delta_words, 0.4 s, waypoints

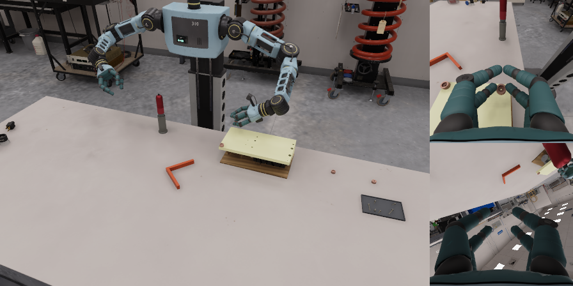R -471 669 1358, 51 42 -75, 84 -45 32, 35, tips 18 -26 131, 19 25 131, -19 25 131, -19 -25 131. L 88 770 1250, -83 47 29, 33 0 95, 0, tips 18 10 129, 19 -6 128, -19 -15 130, -19 15 130. Base. Camera 929, 0 59 81, 100 0 0

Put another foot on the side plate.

R right 0 tipaway 0 close 1t500501500i500499500m500500500r500500500 L right 17 down 16 away 6 tipaway 1 cw 2 open 1t500500500i500499500m500507498r500494498 B500500500
